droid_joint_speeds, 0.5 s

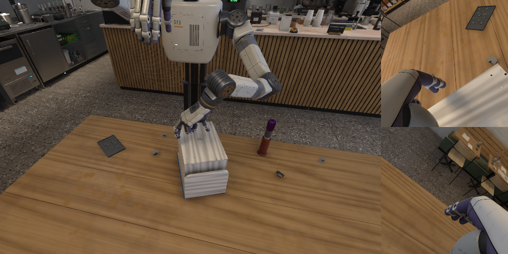R joints 115 5 -80 67 -104 94 -119, 611 48 604, 0 0 -100, 100 0 0, 96, tips 15 -12 123, 21 106 124, 4 106 125, -13 107 122, -28 104 102. L joints 47 31 -40 94 69 -85 -25, 549 118 245, -8 7 -99, -37 93 10, 96, tips 15 11 123, 24 -104 125, 7 -106 125, -10 -40 66, -21 -39 59. Torso joints 795. Base. Camera 1101 232 712, -77 -17 -62, -22 98 0

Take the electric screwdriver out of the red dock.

[0.00, 0.00, 0.00, 0.00, 0.00, 0.00, 0.00, 0.00, 0.000, 0.000, 0.000, 0.000, 0.000, 0.000, 0.000, 0.000, 0.000, 0.000, 0.000, 0.000, 0.000, 0.000, 0.000, 0.10, 0.00, 0.03, 0.03, 0.06, -0.11, 0.07, 0.00, 0.000, 0.000, 0.000, 0.000, 0.000, 0.000, 0.000, 0.000, 0.000, 0.000, 0.000, 0.000, 0.000, 0.000, 0.000, 0.000, 0.000, 0.000, 0.000]
